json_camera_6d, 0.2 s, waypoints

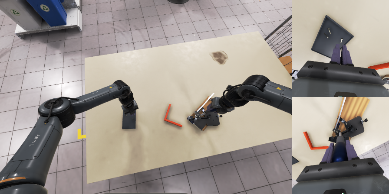R 390 73 707, 1 35 94, 97 24 -10, 35. L -94 117 861, 9 53 85, 90 -41 16, 9. Base. Head 0 69. Camera 890, 0 -36 -93
{"right": {"position": [0.390, 0.073, 0.707], "rotation": [0.259, -0.904, 0.339, 0.966, 0.240, -0.100], "gripper": 0.035}, "left": {"position": [-0.094, 0.117, 0.861], "rotation": [-0.433, -0.745, 0.508, 0.897, -0.410, 0.165], "gripper": 0.009}, "base": [0.000, 0.000, 0.000], "head": [0.001, 1.201]}

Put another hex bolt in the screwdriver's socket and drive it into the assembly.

{"right": {"position": [0.390, 0.071, 0.707], "rotation": [0.259, -0.904, 0.339, 0.966, 0.240, -0.100], "gripper": 0.000}, "left": {"position": [-0.094, 0.117, 0.861], "rotation": [-0.432, -0.746, 0.506, 0.898, -0.409, 0.164], "gripper": 0.010}, "base": [0.000, 0.000, 0.000], "head": [0.017, 1.201]}
